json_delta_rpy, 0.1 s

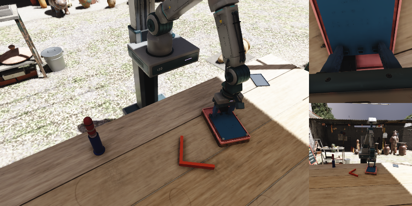R 574 24 46, -5 2 -100, -31 -95 0, 65. Base. Camera 940 -530 688, -63 35 -69, 50 87 -2

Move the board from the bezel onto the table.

{"arm": {"position": {"x": 0.4, "y": 0.2, "z": -0.1}, "rotation": {"roll": 0.1, "pitch": 0.2, "yaw": -0.1}, "grip": 0.65}}
